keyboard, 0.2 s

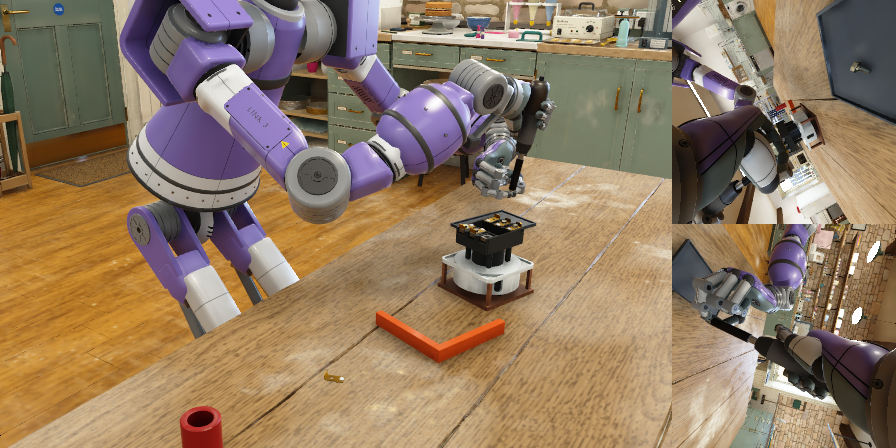R 384 261 1145, 90 43 3, 0 -7 100, 0, tips 64 97 79, 21 34 79, 6 30 68, -11 29 66. L 324 388 1165, 39 23 -89, 92 -5 39, 0, tips 18 -40 106, 19 -53 107, 7 -45 63, -11 -43 56. Base. Camera 1254, 0 36 93, 100 0 0

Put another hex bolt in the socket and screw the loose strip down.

L> d1 s1
